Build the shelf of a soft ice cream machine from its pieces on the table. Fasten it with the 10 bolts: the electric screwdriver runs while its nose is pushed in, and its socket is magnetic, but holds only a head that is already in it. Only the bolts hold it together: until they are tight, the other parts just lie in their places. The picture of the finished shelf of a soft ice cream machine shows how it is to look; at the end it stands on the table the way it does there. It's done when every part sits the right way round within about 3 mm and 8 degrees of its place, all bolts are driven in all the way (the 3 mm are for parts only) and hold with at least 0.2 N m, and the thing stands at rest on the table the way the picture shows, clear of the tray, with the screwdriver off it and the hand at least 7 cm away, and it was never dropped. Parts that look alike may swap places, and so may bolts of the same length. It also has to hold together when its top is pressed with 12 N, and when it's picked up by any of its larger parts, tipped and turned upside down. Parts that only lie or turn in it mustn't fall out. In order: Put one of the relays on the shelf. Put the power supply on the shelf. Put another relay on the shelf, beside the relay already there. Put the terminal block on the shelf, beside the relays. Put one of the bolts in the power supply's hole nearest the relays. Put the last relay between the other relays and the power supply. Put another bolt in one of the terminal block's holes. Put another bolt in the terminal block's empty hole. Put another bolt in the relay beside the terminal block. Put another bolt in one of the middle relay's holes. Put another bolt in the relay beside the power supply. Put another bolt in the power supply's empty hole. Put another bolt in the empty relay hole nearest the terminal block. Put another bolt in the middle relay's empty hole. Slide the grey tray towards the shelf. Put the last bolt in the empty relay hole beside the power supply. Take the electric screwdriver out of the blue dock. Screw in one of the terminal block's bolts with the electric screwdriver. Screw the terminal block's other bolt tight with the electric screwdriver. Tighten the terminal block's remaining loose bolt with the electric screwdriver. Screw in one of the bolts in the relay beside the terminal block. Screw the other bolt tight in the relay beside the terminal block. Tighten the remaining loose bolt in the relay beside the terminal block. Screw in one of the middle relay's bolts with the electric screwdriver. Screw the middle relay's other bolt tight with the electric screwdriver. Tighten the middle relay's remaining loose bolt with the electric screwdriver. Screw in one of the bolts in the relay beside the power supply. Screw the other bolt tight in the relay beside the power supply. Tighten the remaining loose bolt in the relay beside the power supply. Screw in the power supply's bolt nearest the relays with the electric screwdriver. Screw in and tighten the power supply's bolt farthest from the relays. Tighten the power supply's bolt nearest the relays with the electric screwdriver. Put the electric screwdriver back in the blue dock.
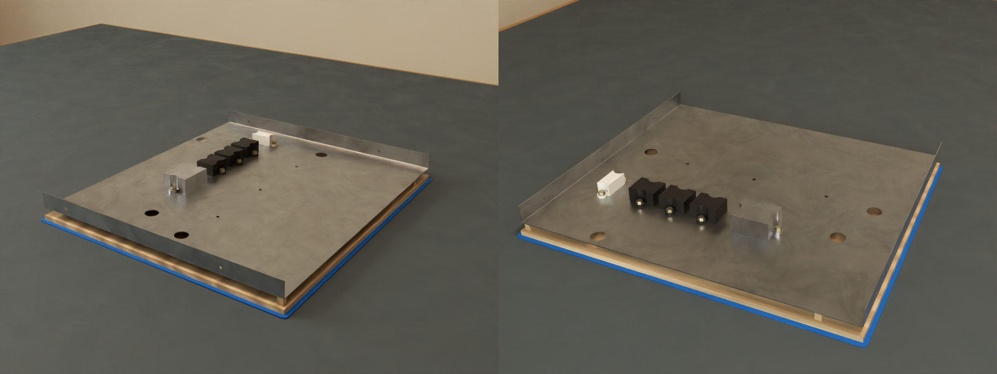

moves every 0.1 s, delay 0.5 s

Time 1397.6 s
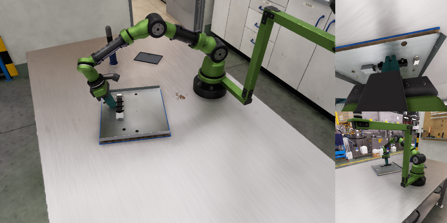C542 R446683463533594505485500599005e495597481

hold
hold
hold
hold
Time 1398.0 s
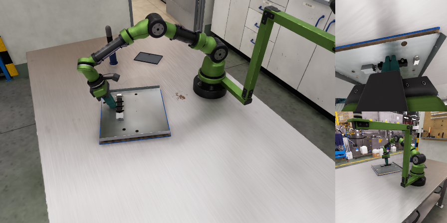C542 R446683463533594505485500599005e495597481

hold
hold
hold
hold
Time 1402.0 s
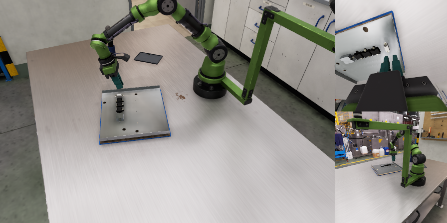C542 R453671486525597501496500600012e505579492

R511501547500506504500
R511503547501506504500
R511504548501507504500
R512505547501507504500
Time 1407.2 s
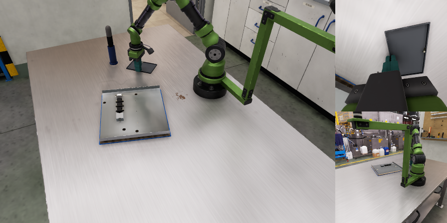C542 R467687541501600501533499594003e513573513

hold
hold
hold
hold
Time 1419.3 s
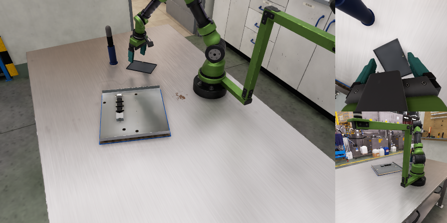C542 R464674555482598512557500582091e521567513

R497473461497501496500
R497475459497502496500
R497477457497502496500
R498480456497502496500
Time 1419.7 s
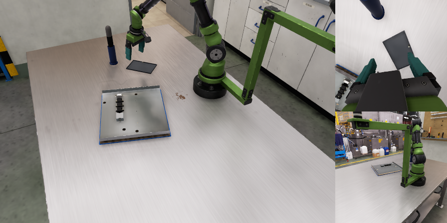C542 R463664544486598510558500581091e526564507

R498482456496502496500
R498485457496502496500
R498488460497502496500
R499492469498501497500
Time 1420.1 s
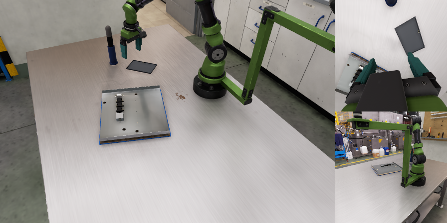C542 R461652526492599506560500580091e532561502

R499495480498501498500
R500497490
R500499497
hold
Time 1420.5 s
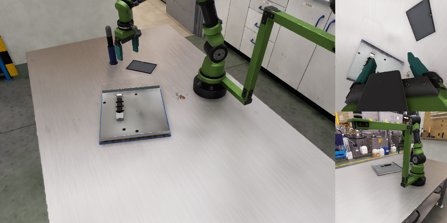C542 R460645510497600502562500578091e534560498

hold
hold
hold
hold
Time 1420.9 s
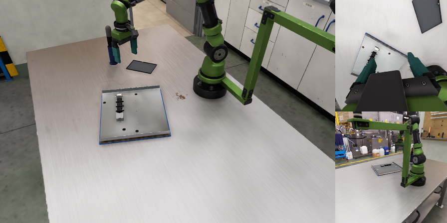C542 R460643500500600500564500577091e534561497

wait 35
R500499500
R500496502500501500500
R501495508500504500500
R502502521500512500500
R502509534500520500500
R504514541500524500500
R505517544500525500460
R506521543500525499460
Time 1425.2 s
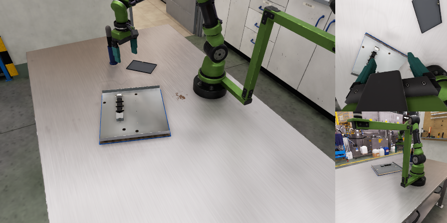C542 R460642500500600500564500577091e534561497

R507523541500524500460
R509525540501523500500
R509527539501523500460
R508529537500522500462
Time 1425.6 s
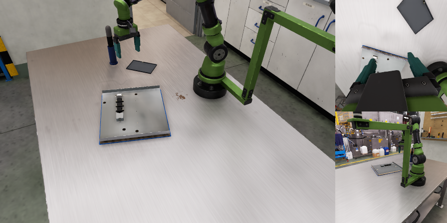C542 R461644511500600500579500562091e533561499

R507531536500521500500
R506532536500520500500
R506532535500520500500
R506530532501518500500
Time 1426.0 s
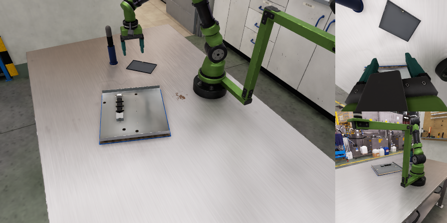C542 R465655532500600500597500525071e528563502

R504526527501516501500
R502519519500511501500
R501511511500507500500
R501505505
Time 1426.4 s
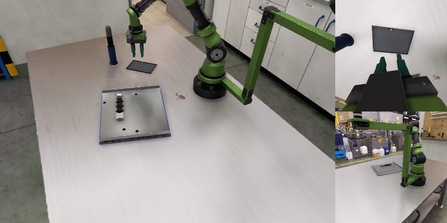C542 R468668547500600499600499492033e518568507

hold
hold
hold
hold
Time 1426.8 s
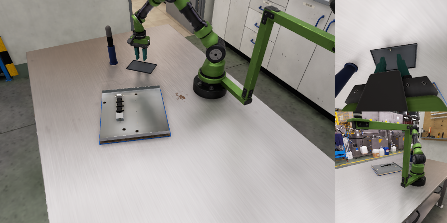C542 R470679559500600499595500469033e510575513

hold
hold
hold
hold
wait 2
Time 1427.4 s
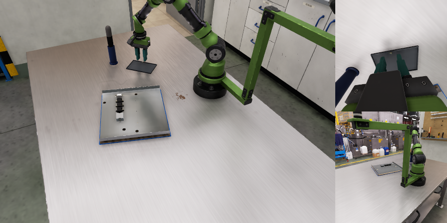C542 R471681560500600500594500467033e509576513

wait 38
R499502500500500500492
R499506499
R499509499
R499510499
R499509500
R500507500
R500504500
R501503501
R501503501
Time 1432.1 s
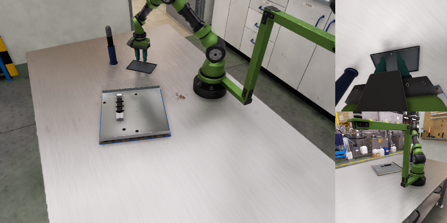C542 R470682560500600499594500467033e508577514

hold
hold
hold
hold
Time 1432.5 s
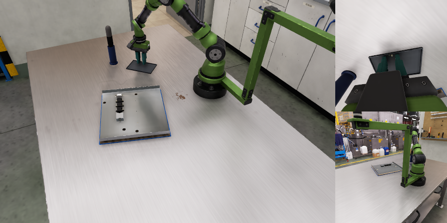C542 R470686560500600499594500467025e507578514

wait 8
R500500500500500500496
hold
hold
hold
R500500500500500500496
hold
R500500500500500500496
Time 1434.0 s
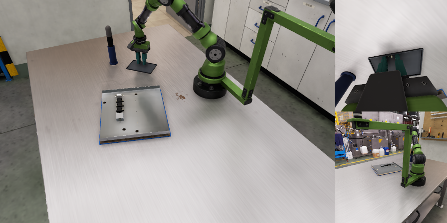C542 R470687560500600500594500467025e507578514

hold
R500500500500500500497
hold
R500500500500500500497
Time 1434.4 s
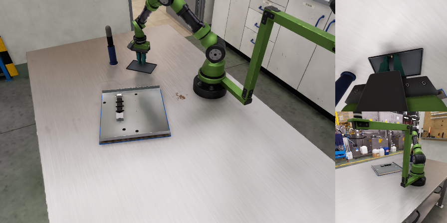C542 R470687560500600500594500467017e507578514

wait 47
R499499498
R497498496500502500500
R495498494500505500500
R492499493500509500500e499501496
R490500492500511500500
R489500493500511500500
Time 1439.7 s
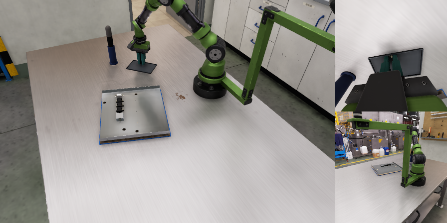C542 R470687560500600500594500467012e507578514

R489500493500511500500
R490500492500512500500
R492501494500509501500
R495502497500505500500
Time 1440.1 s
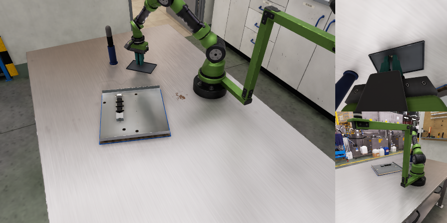C542 R468686558500600499591500460012e506578513

R498502499500502500500
hold
hold
hold
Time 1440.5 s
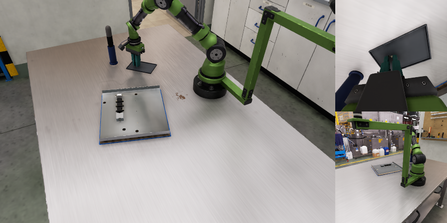C542 R463686554500600500583500444012e504580510

hold
R500500500500500500514
hold
hold
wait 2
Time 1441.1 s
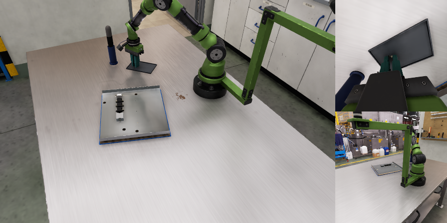C542 R462687554500600500580500441012e503581509

hold
hold
hold
hold
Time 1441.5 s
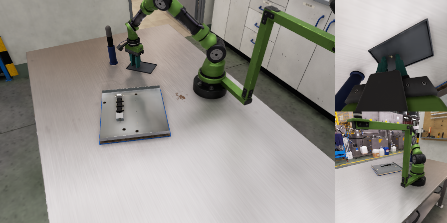C542 R462687554500600500580500441026e503581509

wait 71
R500497500501499500500
R500492500501497500500
R501490501502489499500
R501491502503479499500
R501493502504473499500
R501493503505471499496
R501493503509471500500
R501494503512472501500
R501496503516474503500
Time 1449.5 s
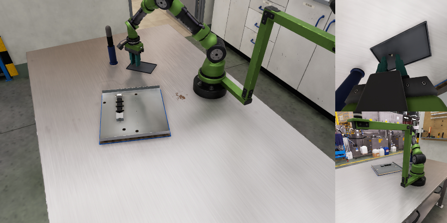C542 R462684554500600501585501447026e504579508

R501496504520478505500
R501497503522481507496
R500497503523482508500
R500497502524483508496
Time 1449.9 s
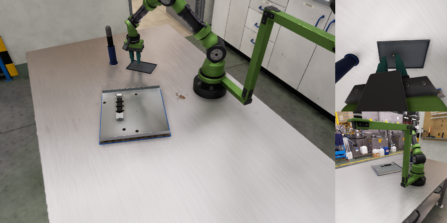C542 R463681555499599510599503486026e508576508

R500496501524483509500
R500495501524483510500
R499495500523483509500
R499494500519486507500
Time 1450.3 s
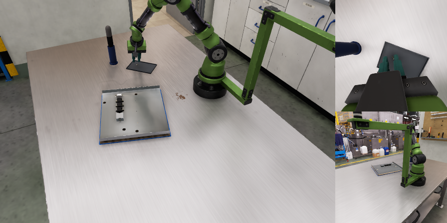C542 R463679556485592535597507523018e513572499

R499495500514490506500
R499498500508495503503
R499500500503498501500
R500500500
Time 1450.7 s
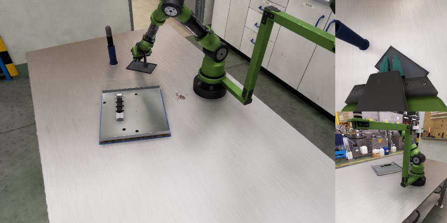C542 R463678557462572558587506549014e510578478

R501500500500500500497
R500500500
hold
hold
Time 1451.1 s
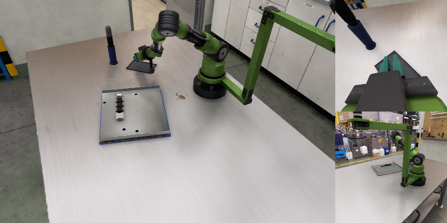C542 R463676557448556564578501563014e507590466

R500500500500500500506
hold
hold
hold
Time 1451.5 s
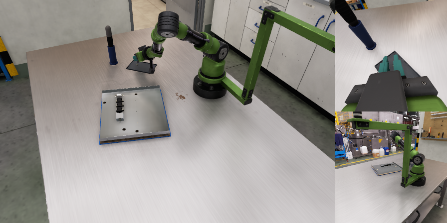C542 R463676557447555565577500563017e507590466

hold
R500500500500500500503
R500500500500500500503
R500500500500500500497
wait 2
R500500500500500500506
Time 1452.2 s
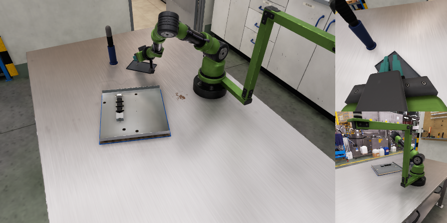C542 R463676557447555565577500563013e507590466

hold
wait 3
R500505500
R500511500
R501514500
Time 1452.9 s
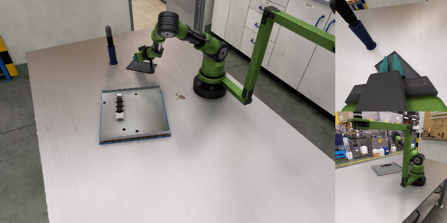C542 R463676557447555565577500563012e507590466

R500515500
R500513500
R500508500
R500504500
hold
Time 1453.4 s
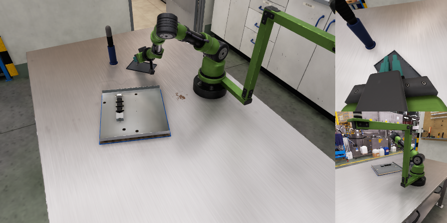C542 R463678557447555565577500563012e505592466

hold
hold
hold
hold
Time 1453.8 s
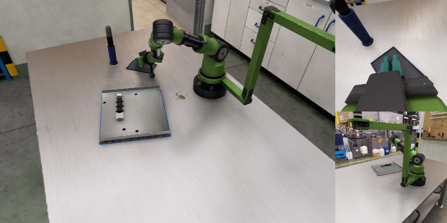C542 R463683557447555565577500563012e502597465

hold
hold
R500500500500500500496
hold
hold
hold
R500500500500500500497
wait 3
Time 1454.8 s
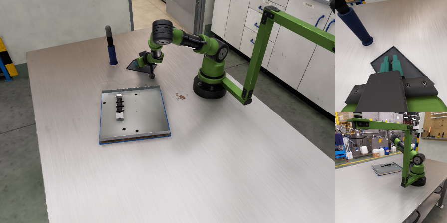C542 R463684557447555565577500563012e501597466

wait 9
R500498499
R499493497499499499500
R498488489497497497500
R496485476493493493500
R494484464490489489500
